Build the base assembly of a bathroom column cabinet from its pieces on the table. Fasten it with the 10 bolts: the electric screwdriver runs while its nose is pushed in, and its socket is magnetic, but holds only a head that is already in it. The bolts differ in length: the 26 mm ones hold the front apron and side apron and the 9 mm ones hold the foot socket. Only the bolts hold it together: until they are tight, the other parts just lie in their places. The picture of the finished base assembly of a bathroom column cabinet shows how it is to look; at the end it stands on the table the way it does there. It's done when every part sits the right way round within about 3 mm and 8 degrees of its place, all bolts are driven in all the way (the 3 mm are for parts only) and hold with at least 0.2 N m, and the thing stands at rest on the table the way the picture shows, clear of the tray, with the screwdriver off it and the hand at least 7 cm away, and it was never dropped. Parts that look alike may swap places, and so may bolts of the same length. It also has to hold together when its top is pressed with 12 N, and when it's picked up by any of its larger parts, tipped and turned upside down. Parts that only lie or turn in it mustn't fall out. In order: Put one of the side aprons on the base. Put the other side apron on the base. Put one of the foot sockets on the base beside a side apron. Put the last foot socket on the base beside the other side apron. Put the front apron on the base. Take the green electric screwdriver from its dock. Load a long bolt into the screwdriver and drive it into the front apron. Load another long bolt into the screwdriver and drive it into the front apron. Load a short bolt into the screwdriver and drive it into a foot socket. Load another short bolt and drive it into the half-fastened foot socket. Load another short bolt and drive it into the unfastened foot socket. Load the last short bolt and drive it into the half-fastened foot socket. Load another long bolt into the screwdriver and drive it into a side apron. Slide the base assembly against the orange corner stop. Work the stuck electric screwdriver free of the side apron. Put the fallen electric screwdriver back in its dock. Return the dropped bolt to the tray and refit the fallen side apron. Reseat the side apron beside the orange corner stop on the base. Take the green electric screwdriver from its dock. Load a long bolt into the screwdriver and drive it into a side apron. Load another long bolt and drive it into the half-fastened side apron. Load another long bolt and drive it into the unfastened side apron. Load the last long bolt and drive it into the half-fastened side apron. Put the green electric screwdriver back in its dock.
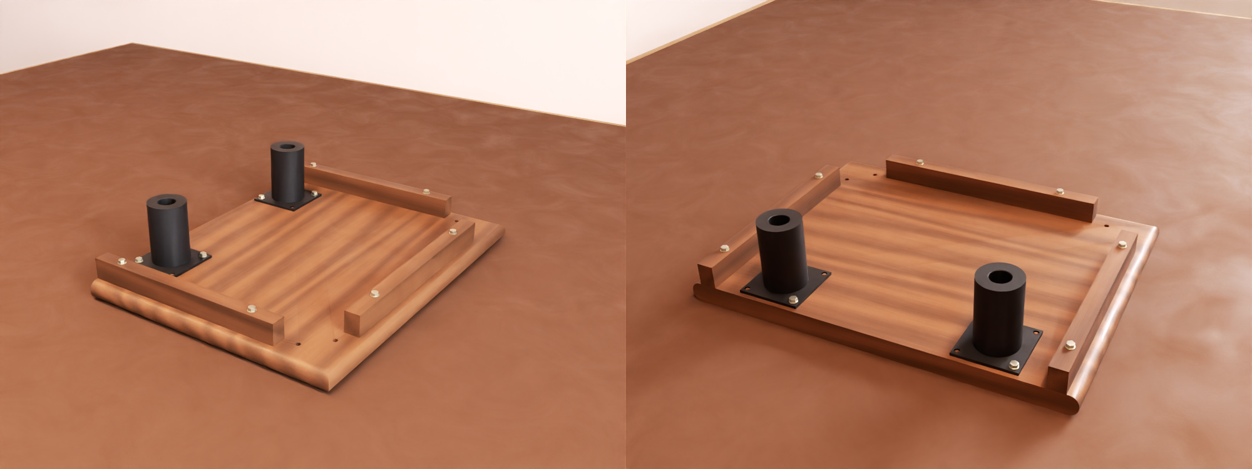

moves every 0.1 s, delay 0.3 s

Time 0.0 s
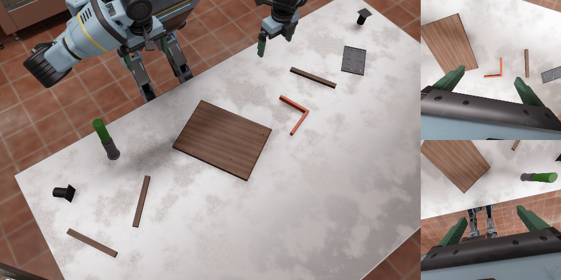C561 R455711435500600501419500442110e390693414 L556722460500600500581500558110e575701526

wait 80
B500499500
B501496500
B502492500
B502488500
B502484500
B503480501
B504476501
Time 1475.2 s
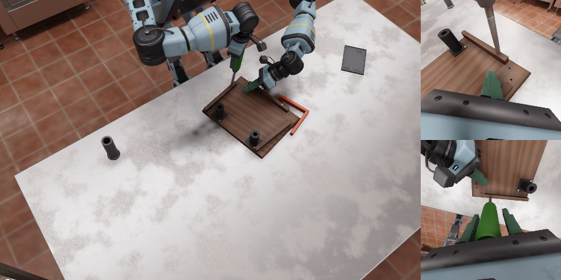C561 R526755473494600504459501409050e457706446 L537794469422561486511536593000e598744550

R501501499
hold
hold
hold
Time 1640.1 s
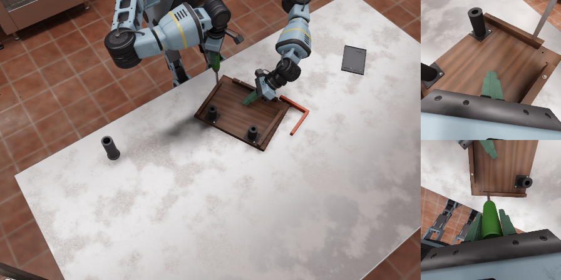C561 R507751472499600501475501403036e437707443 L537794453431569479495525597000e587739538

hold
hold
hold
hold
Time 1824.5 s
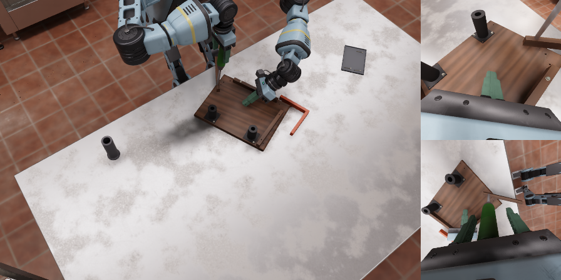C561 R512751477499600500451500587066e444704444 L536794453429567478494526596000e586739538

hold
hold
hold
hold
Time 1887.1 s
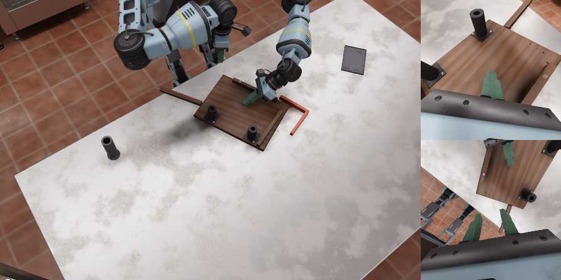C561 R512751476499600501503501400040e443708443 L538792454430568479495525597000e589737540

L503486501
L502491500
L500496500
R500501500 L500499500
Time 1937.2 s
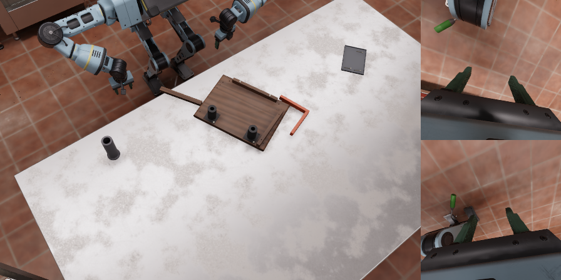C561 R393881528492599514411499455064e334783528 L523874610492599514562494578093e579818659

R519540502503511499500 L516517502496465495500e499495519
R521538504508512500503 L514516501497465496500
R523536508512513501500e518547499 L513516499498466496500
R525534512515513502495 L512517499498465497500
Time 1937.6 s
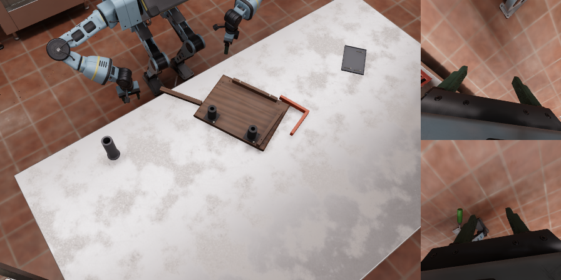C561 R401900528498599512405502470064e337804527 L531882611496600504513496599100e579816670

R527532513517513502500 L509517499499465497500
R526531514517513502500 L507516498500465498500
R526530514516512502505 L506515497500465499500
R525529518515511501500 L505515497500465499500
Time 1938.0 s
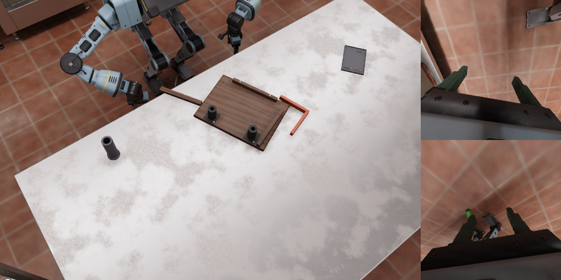C561 R412915533500594534401503490067e346825527 L536889611500600501460499592100e577818674

R524527522512509501500 L503515496500465499500
R524524525508507501500 L501516496500465500500e496510496
R523521529505504501500 L498516496501465501500
R520520533502502500500 L495517495502465502500
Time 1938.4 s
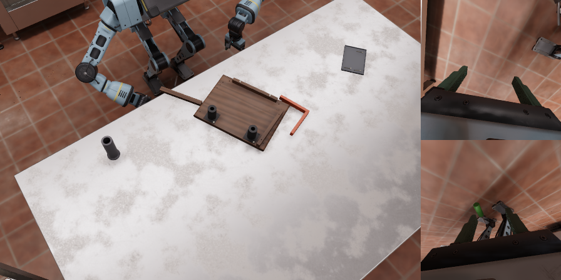C561 R423928541505584554400501508062e358841530 L538896609501600501418500558100e575823674

R519519533 L490518495503466502500
R519519533500500500500 L487519495504466502500
R519518532 L483520494505465503500
R518517531 L480521494506466505500
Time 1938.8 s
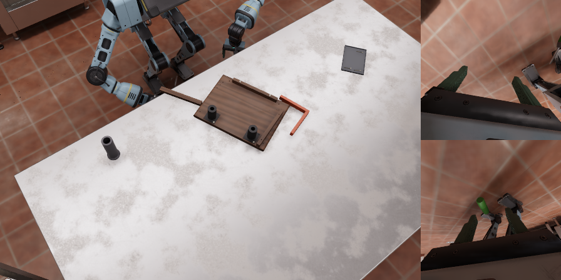C561 R432937555507581558401500512062e365850536 L536904607497600504400497508100e572829671

R516516529 L476521494507466506500
R514515525 L473522493507466506500e483522491
R511512519 L471522493507467506500
R508508512 L472523493507467506500
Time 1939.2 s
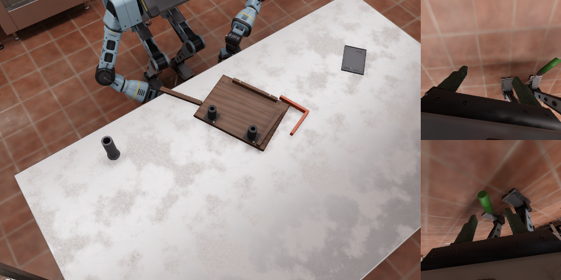C561 R440945569506581558401499512062e373858542 L527913604486599509411492455100e565840668

R504504507 L472523493507466506500
R502501504 L471524492507466507500
L470524492506467508500
L469524493505468510500
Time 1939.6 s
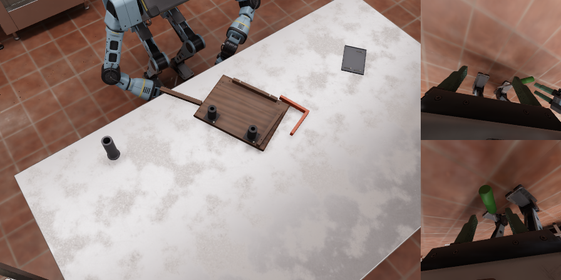C561 R444949575506581558401499512062e377860545 L514923601472596510446493416100e556850665

L468525492505469512500
L468527491504472514500e475515504
L470526492502476515500
L475521494500482514500
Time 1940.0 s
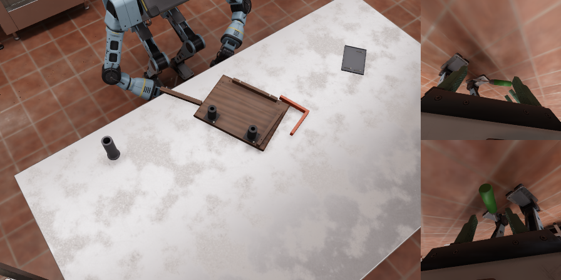C561 R444949575506581558401499512062e377860546 L501935597455589500494497400100e544858667

L481516495499487511500
L488510497499492507500
L494506499499496503500
L498502499499499501500
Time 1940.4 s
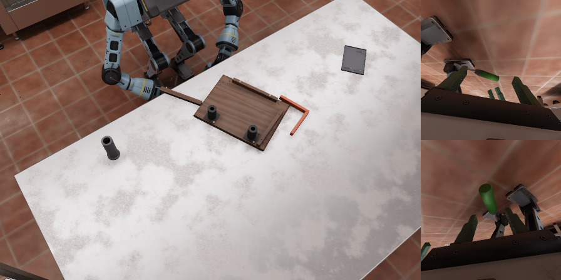C561 R444949575506581558401499512062e377861545 L489944594439578486524501403100e535863668

hold
hold
hold
hold
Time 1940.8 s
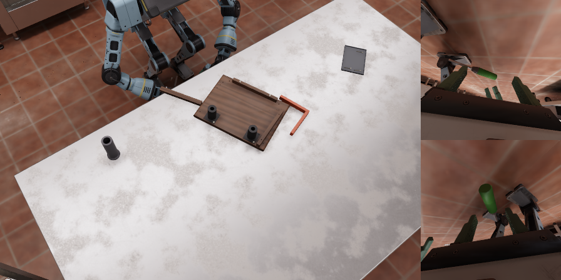C561 R444949575506581558401499512062e377861545 L488946594437576483527500404100e533864668

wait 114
R500502500501500500500
R500507500504500500500
R501512500507500499500
R501516501510500499500
R501516502510500499500
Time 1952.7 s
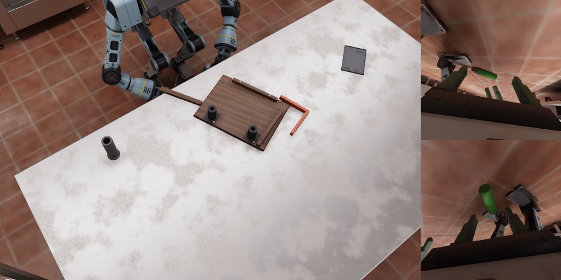C561 R444950575506580560401499512062e378861546 L488946594437576483527500404100e533864668

R501514503507500499500
R501511505503500499500
R501509507
R500508508500500500500
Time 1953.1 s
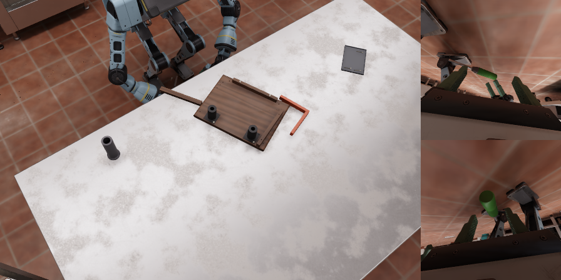C561 R444957576508571570401499511062e386864548 L488946594437576483527500404100e533864668

R501507508
R501507508
R500508508
R501507508
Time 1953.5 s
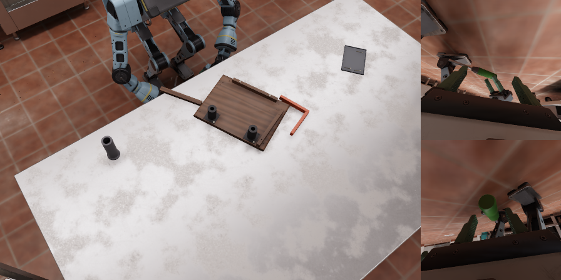C561 R445961579508570571401500512062e389865551 L488946594437576483527500404100e533864668

R501506506
R501505504
hold
hold
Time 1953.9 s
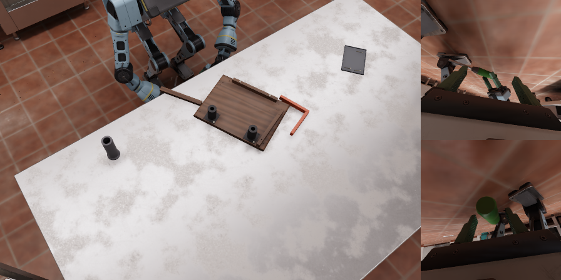C561 R445964583508570571401500511062e391867553 L488946594437576483527500404100e533864668

hold
R500500500
hold
R500500500500500500460
R500500500500500500460
R500500500500500500460
R500500500500500500460
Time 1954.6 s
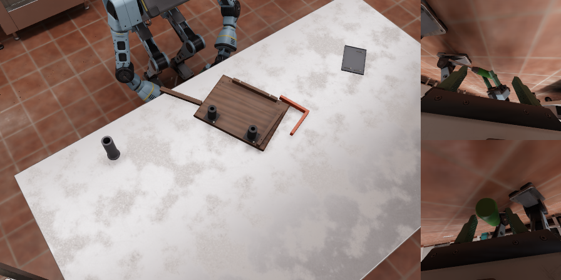C561 R445964583508570571401500512062e392867554 L488946594437576483527500404100e533864668

R501500500500500500467
hold
hold
hold
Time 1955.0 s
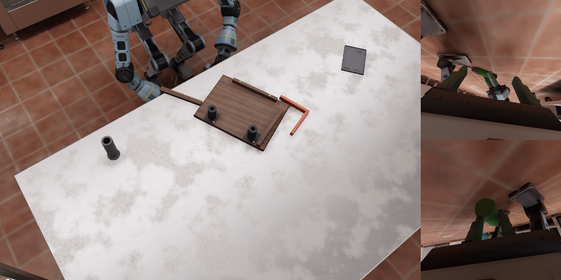C561 R445964583508570571401499511033e392867554 L488946594437576483527500404100e533864668

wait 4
R501499500
R501495500
R500492500
R499489499
R499490495501500500500
R499493488
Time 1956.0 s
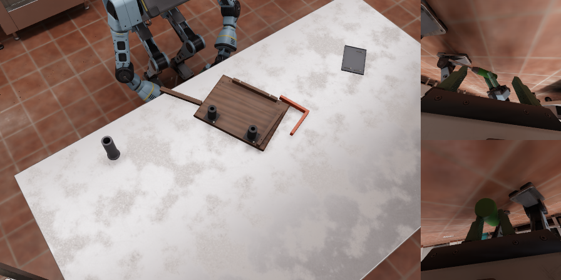C561 R445963583508571570401500511033e390866553 L488946594437576483527500404100e533864668

R499496483
R498497480
R497498481
R497498481
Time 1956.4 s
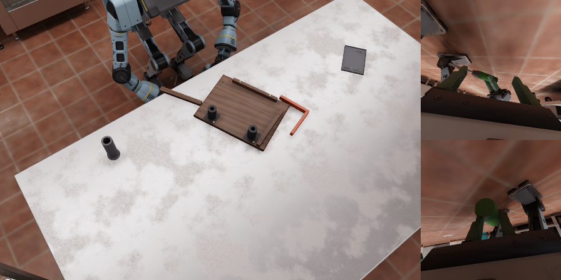C561 R445960580508570571401500511033e388865550 L488946594437576483527500404100e533864668

R498499483
R498500488
R500500493
R500499497
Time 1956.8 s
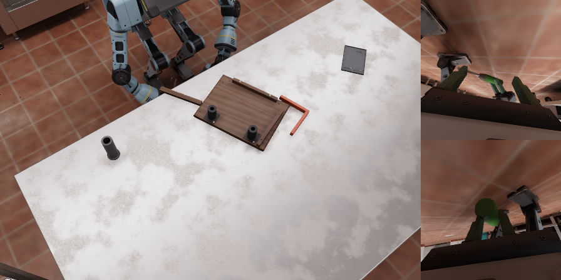C561 R444959571508570571401500511033e389864547 L488946594437576483527500404100e533864668

hold
hold
hold
hold
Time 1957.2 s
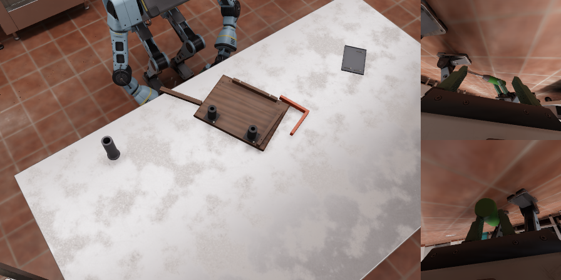C561 R444959568508570571401500511033e390864546 L488946594437576483527500404100e533864668

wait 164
R500499499 L500500500500500500493
R500497496 L503497501500502498500
R499494492 L508494503501504496477
R497488483 L516487504501508492500
R495483473 L524480506501514488481
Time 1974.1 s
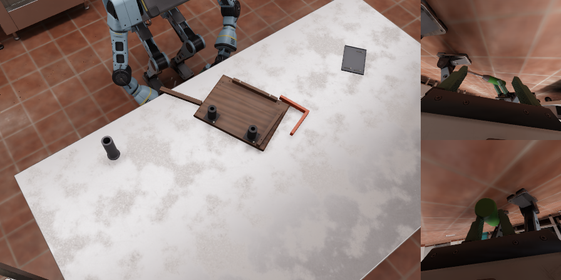C561 R444959568508570571401500511033e390864546 L488946594438576483526500404093e534863668

R494478468499499499500 L530475507499520485500
R492475468496497499500 L532472508498524485500
R490473468493495500500 L531472509496528487500
R487473469491493500500 L529475510495531489500
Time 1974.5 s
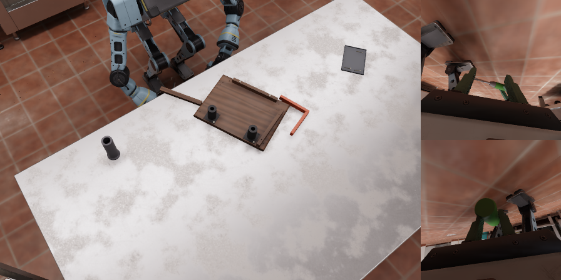C561 R442953559508571570401500511033e385860540 L496939596448585494510499400060e542859668

R484473470489491499500 L528477509494532490500
R480474472486489499500 L527477507493533492500
R480473472484489498500 L527478507493534493500
R482472471484489498500 L527479508493533494500
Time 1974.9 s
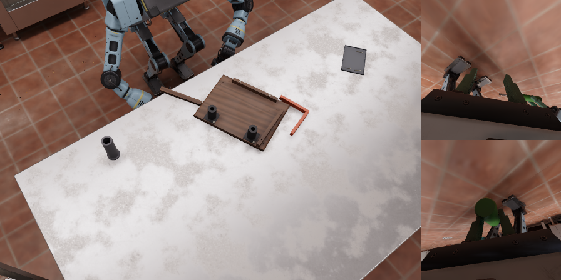C561 R437942545502579561400502502033e375852531 L510927600466594506466494406060e554852667

R484470471484488498500 L528479508494533494500e522476502
R487467471483488497500 L529479507494533494500
R493464470482488495500 L526479505493533494500
R499463470481488494500 L523480504494533495500
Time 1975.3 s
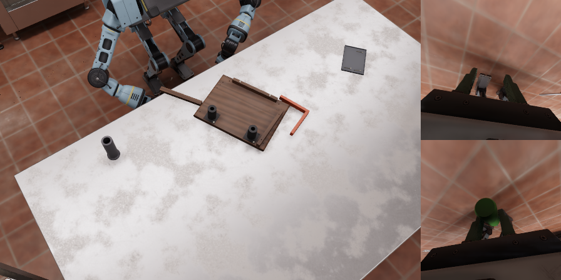C561 R429930532496592539401503484033e364840525 L522917604481598509423491437060e564842667

R504463471481488493500 L520479503495534495500
R507463473481488492500 L517478503495534496500
R509464474481489491500 L514479502496534498500
R512464474481490490500 L511481501497534498500
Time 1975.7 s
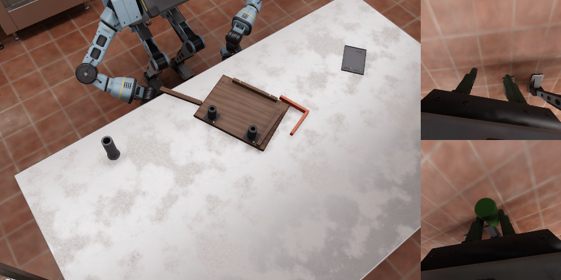C561 R426914519499599510407503464033e355829522 L533907606494600506401495484060e570832670

R514463474482491491500 L508480500498534499500
R514462476483493491500 L506480499499535500500e509482500
R514462476483495490500 L504481499499535500500
R515463477484497490500 L502481498499534500500
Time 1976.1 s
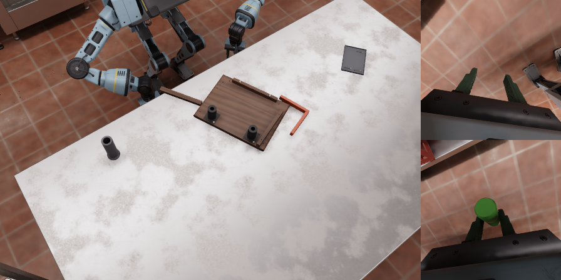C561 R431898507514597482414503449033e349821521 L539898607500600502407499536060e574824673

R516463477485499491500 L502481498500534500500
R516462476486499491500 L502479497500535500500
R514466479488500491500 L502478497500535500500
R511473484490500493500 L502478498500534500500
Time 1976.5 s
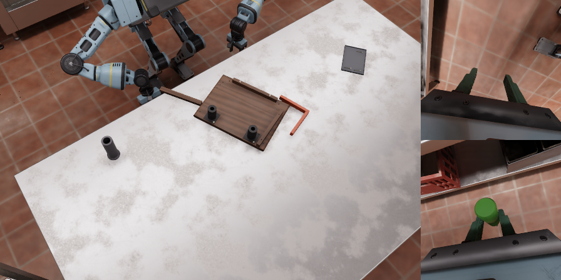C561 R438882497530587460418501442033e347815521 L540889607500600500438500579060e577818672

R508481489493500495500 L503477498500534500500
R504488494495500497500 L504476498500535500500
R502493497 L505476498501535500500e505485498
L505477498500535500500
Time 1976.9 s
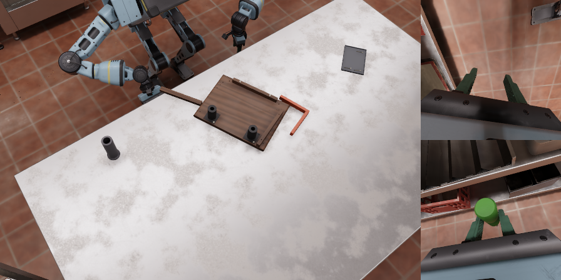C561 R444869488539575446419501442033e346813520 L541880606501600500487500599060e579813672

L506476498500535500500
L506475497500534500500
L505477496500531500500
R500499500499500499500 L505480497500528500500
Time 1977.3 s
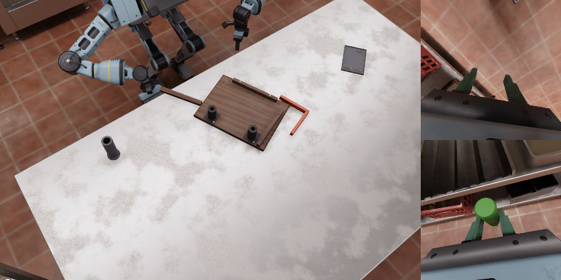C561 R445866487541572444419501442033e346813520 L544869605501600500540500592060e581807672

L504485498500521500500
L503490499500512500500
L501496500501506500500
L500499500
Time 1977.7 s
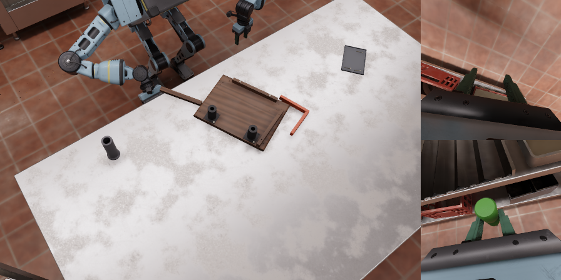C561 R445867487541571443419501442033e346813520 L546859603500600499576500565060e582803672

L500500500
hold
hold
hold
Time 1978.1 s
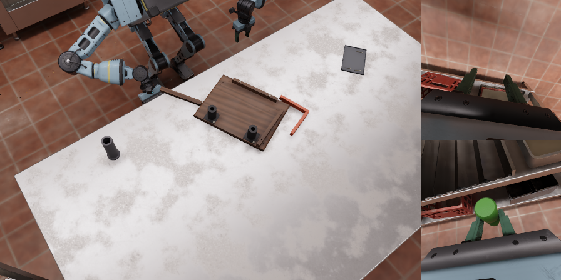C561 R445867487541571443419501442033e346813520 L547857603500600500581500558060e582803672

R499496501 L499499501
R499492501 L498496501
R499488501e499494503 L499491501e498494502
R500484500e499490505 L500486500499500499500
R500481500e500486505 L500483500e495486503
R500479501e500483505 L500480500e495485503
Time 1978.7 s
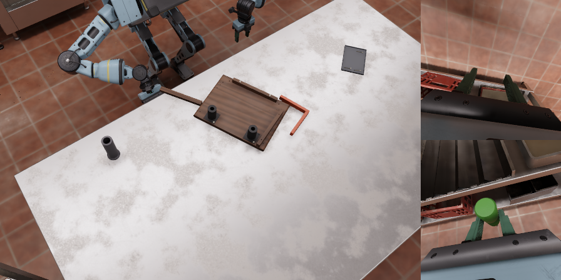C561 R444864487541571443419501442033e345812521 L546856604500600500581500558060e582802672

R500475500e500479506 L500476500e494480503
R500472500e500476506 L500473500e494476503
R500470500e500473507 L500470500e493473503
R500467500e500470509 L500468500e492470504
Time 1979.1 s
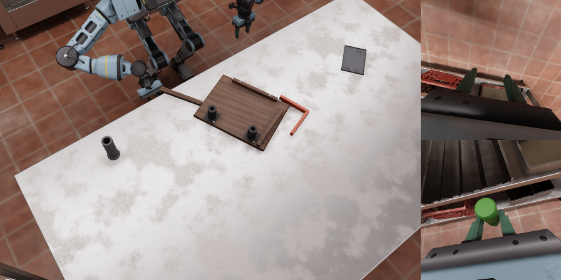C561 R444855487541571443419501442033e345804523 L546847604501600499581500558060e580794673

R500465500499500500500e501467510 L500466500e490468504
R501463500e502464512 L500465500e489466504
R501463500e503462514 L500464499e487464505
R501463500e503461516 L500463499e485464505
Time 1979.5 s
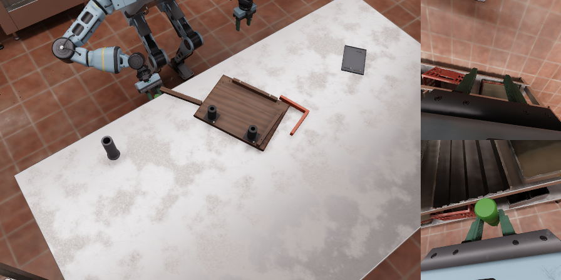C561 R444841487541571443419501442033e345792524 L546833604501600499581500558060e579781674

R500463500e504460518 L500464499e484465505
R500463500e504459520 L500464499e482465506
R501463500e505459521 L500464500e481465506
R501465500e506460523 L499465500e480467506
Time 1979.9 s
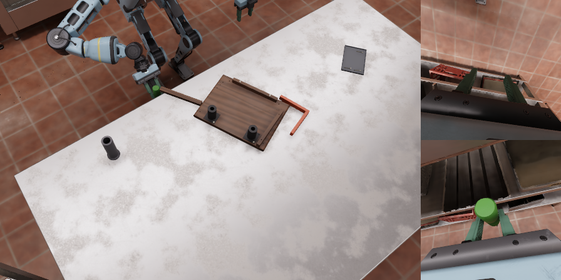C561 R444825487542571443419501442033e344778524 L546817604501600498581500558060e578766674

R501467500e506461524 L500467499e479469506
R501469500e506463525 L500470499e479471506
R501470500e506465526 L500472499e478473506
R501473500e506468527 L499474499e478475506
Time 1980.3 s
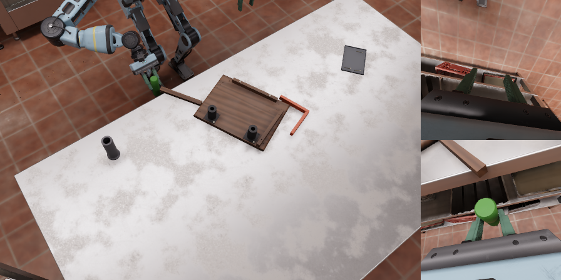C561 R444809487542571443419501441033e344764524 L546801604501600498581500558060e577752674

R501477500e507471528 L500477499e478478506
R501481500e507474528 L500481500e478482506
R501484500e507477528 L499485500e478485506
R501488501e507481527 L499489499501500500500e478489506
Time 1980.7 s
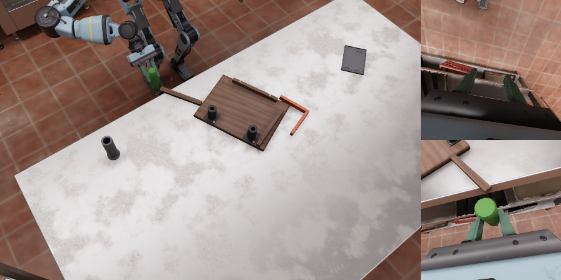C561 R444797487542571443419501441033e344753524 L546789604501600498581500558060e577742674

R501493501e506485526 L499493499e479493505
R500498500501501501500e506489524 Le480497506
R500500500e506492522 L500500500501500500500e482499505
Re505493521 Le482500505
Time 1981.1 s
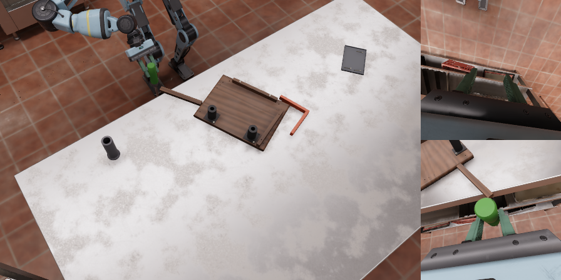C561 R444791487542571443419501441033e345748526 L546783604500600499581501558060e575737675

Re504491519 Le484497505
Re503493515 Le487497504
Re503495511 Le490498503
hold
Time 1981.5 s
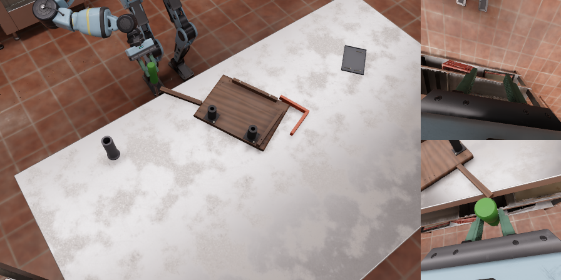C561 R444791487541572444419501442033e345747528 L546783604500600499581500558060e573738675

hold
hold
hold
hold
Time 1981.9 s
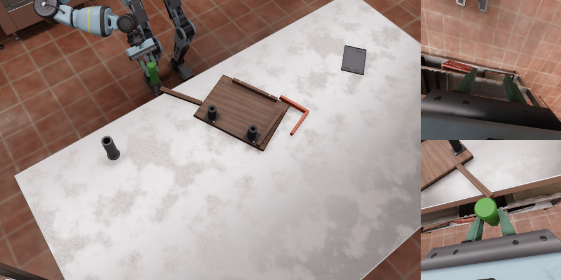C561 R444792487541572444418501442033e346747531 L546783604500600500581500558060e571738676

hold
hold
hold
hold
hold
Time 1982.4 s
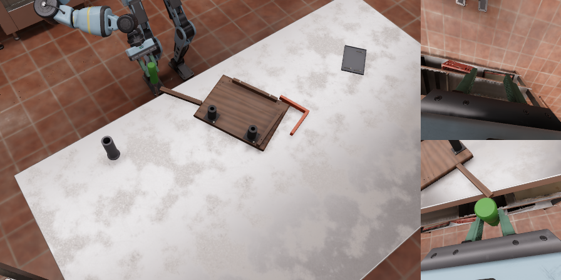C561 R444791487541572444418501442033e346746531 L546783604500600500581500558060e571737676

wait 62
R499497501 L500498501
R499493501 L500495501
R497485502 L500488501
R495474503 L500479501
R493464505 L500471501
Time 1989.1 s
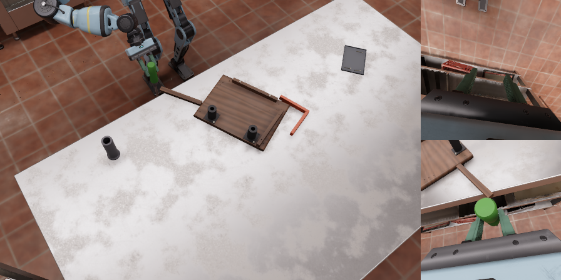C561 R444790487541572444418501442033e346746531 L546782604500600500581500558060e571737676

R493457507 L500467502
R493453508 L500468501e505482495
R494452508500499500500 L501474500
R497452510499498500500 L501481499e503488496
